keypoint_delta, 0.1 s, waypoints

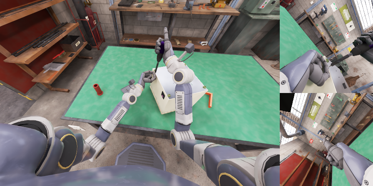R 59 232 480, -87 -15 46, 47 -3 88, 0, tips 66 95 80, 22 39 74, 5 34 67, -11 32 66, -29 45 75. L 105 428 453, 96 -10 27, 27 -1 -96, 0, tips 18 -41 106, 19 -51 107, 7 -44 66, -11 -42 59, -22 -41 53. Base. Camera 1380, 0 82 58, 100 0 0

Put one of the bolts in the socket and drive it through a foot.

R500497500501499502502500502t499501500i500501498m500502496r500502498l500500499 L501501502500500497501500497t500497498i501502499m500500500r501501500l501501501 B500501500
